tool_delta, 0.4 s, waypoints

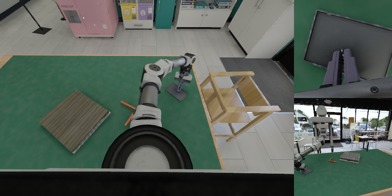R 240 683 508, -13 91 -40, -95 0 30, 6. Base. Camera 702, 0 85 53, 100 0 0

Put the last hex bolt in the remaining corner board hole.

R509500484507500485494 B500500500
